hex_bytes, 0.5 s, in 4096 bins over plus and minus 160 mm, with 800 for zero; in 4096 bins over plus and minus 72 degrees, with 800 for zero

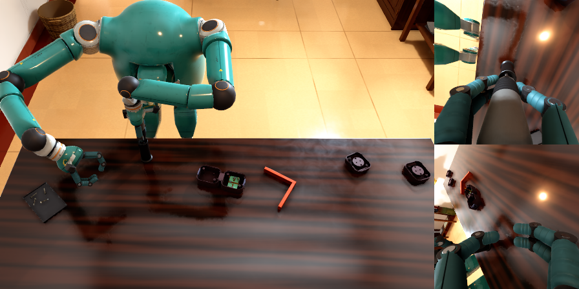R -388 1023 707, 69 72 -5, -60 53 -60, 20, tips 0 -19 129, 12 18 131, -12 18 131. L -275 1029 894, 1 100 1, 19 1 -98, 24, tips 0 22 145, 12 -20 146, -12 -19 145. Base. Camera 1935, 1 77 64, 100 -1 0

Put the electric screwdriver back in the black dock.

800800800800800800D6A80080080080080080080080080080B808852800800800ED7800800800800800800800800800800800800
